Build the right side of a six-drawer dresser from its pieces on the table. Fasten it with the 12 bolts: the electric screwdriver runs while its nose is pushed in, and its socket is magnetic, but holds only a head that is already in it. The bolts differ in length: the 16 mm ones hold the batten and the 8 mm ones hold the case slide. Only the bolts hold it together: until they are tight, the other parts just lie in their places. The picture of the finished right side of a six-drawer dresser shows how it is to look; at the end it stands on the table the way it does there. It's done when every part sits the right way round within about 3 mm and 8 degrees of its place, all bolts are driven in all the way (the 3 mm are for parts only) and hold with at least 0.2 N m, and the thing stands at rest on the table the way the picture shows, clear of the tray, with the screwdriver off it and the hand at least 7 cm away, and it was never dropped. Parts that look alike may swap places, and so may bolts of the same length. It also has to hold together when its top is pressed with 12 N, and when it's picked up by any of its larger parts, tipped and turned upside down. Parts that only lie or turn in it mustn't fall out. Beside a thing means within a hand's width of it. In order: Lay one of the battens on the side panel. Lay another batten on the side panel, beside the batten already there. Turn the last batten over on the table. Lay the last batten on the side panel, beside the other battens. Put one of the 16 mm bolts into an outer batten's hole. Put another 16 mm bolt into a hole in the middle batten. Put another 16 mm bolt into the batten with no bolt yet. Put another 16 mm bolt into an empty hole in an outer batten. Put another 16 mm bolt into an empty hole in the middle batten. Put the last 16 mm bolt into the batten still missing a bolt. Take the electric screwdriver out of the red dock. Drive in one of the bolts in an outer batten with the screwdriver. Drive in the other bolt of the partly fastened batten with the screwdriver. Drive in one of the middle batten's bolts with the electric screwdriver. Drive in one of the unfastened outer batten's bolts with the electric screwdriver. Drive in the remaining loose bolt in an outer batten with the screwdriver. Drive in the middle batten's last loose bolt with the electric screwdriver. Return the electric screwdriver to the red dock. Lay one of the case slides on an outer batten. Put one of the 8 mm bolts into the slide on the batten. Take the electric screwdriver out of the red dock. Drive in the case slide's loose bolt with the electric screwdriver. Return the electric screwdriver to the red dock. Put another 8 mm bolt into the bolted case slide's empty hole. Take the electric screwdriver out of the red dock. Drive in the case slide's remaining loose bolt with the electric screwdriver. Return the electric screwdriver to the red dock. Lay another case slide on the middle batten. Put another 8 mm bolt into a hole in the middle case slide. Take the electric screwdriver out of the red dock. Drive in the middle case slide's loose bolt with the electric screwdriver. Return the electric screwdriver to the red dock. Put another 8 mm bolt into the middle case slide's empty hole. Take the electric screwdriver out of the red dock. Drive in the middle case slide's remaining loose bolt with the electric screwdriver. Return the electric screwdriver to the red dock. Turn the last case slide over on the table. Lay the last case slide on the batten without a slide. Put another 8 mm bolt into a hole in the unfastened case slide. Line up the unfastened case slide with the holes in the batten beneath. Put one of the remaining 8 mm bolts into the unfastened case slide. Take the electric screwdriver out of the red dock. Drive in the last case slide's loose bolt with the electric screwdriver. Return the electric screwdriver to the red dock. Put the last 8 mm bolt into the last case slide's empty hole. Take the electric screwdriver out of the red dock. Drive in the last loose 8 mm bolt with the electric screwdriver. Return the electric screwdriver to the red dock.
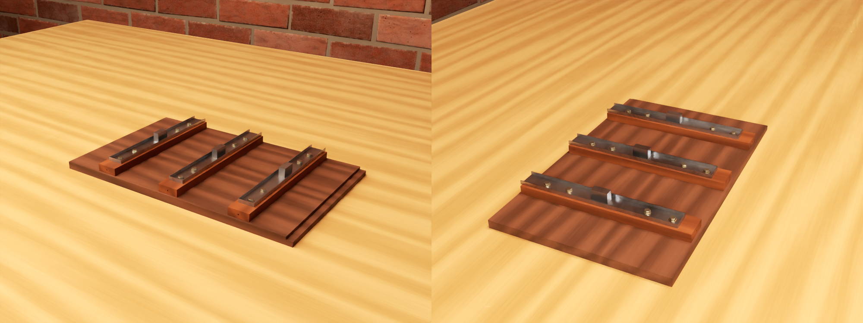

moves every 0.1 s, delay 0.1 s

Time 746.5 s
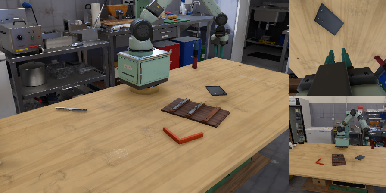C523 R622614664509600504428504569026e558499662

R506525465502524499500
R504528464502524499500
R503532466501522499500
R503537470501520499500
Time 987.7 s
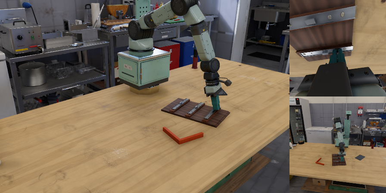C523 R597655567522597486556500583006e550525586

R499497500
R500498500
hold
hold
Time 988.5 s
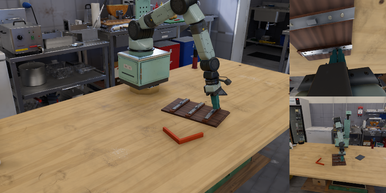C523 R597654567522597486556500583006e549524586

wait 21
R500494502499501500500
R501484506
R505481515497502500500
R508485525496503500500e526480542
R510489534495503500500e525485541
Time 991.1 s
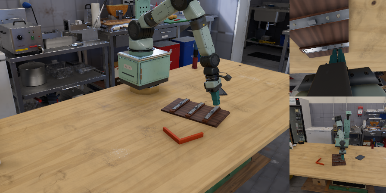C523 R598648572522596482558502582006e555517597

R511492541493504499500
R513495546491505498500
R513497548491506496500
R513497550491506494500
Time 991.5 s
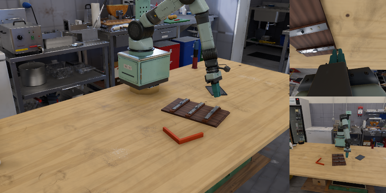C523 R603645590522593470563510577006e560515606

R513498550491505493500
R514500552491504492500
R514502553491504490500
R513503551492504488500
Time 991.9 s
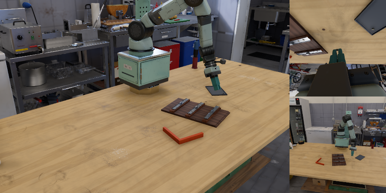C523 R609644613530585456569512571006e571520619

R512506548493503488500
R513510548494503487500
R513514543495502487500
R512516536496501489500
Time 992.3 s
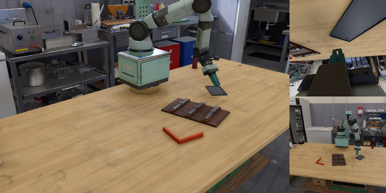C523 R615648634542573447575505566006e582532634

R509516523498500493500
R505517513499500496500
R502514504
R500511501e503512499
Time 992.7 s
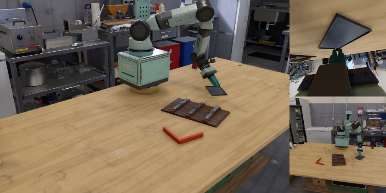C523 R618655642548567444575500566006e586541641

hold
hold
R500500500
hold
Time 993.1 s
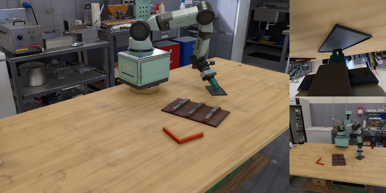C523 R618657642548568444575500566006e586543641

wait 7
R500501499
R500502498
R501502498500501499500
R501502499
R500503499
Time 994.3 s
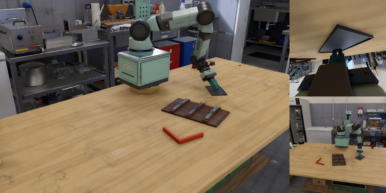C523 R618657642548567444576500565006e587544641

hold
hold
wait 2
R500500500500500500514
R500500500500500500506
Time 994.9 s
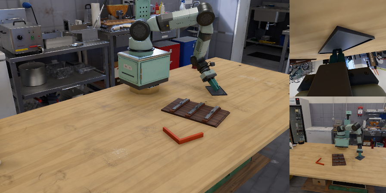C523 R618658642548567444576500565006e587544641

hold
hold
hold
hold
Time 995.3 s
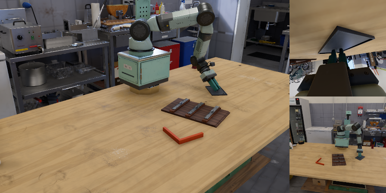C523 R618658642548567444576500565012e587544641

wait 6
R500499500
R500496500
R500493500500500500514
R500490500
R500491500
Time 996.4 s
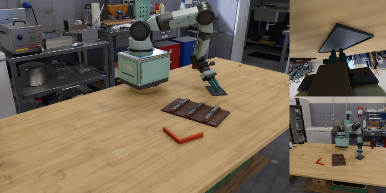C523 R618656642548567444576500565012e586542640

R500495500
hold
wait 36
R500499500
R500495500503503498500
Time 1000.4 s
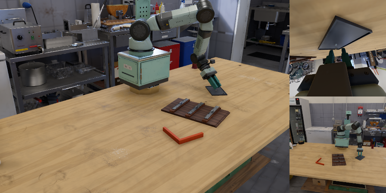C523 R618654642548567444576500565026e586540640

R500492500507507496500
R500494500512512493500
R500498501516517491500
R499500501519520490500
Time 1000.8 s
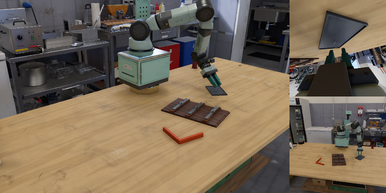C523 R618652642546571447584485553026e584538635

R499501501519521490500e495501473
R499501501519523490500
R500502502519523491500
R499502502519524491500
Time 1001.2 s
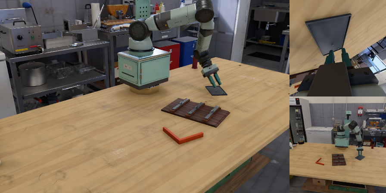C523 R617652642541579454591462516026e582538624

R499502501517523492500
R499502501517524493500
R499502502517525493500
R499501502517525494500e493508478
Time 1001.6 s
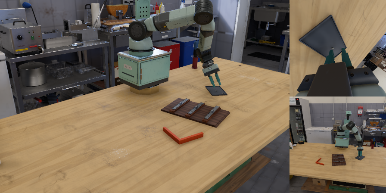C523 R617653643535586462584453471026e579540615

R499501501516525495500
R499501501515526495500
R500500502514526495500
R500500502514527496500
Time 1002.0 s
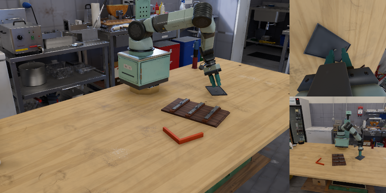C523 R617653644529591470561459432026e576543607

R499501502514528497500e492511481
R499501502514528498500
R499501502513528498500
R498501501512528499500
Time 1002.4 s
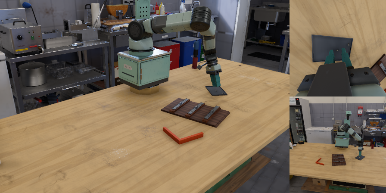C523 R617653645522595479524474406026e573547600

R498501501512528500500
R499501501512528500500e492511486
R499501502511528501500
R499501502510528502500
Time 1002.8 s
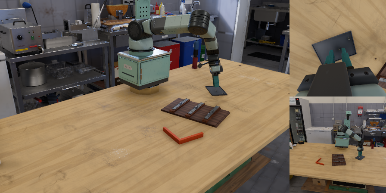C523 R616653645516598488487490401026e570550595

R499500502510529502500e494511490
R499500501509529503500
R500501501509530504500
R500500501508530505500e495510493
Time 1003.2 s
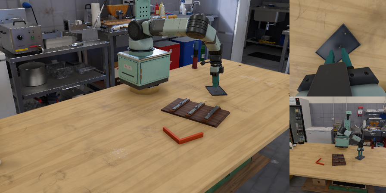C523 R616654646508600498442503419026e568555590

R499500502507529505500
R499501502507527506500
R499501501506525506500
R499502501505522505500e497508496
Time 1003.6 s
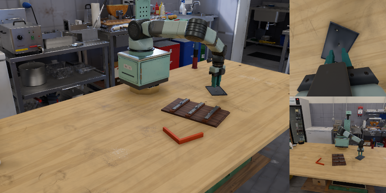C523 R615654647500600507413504451026e566558588

R500504501503517504500
R500507501502510503500
R500508501501504501500
R500506500
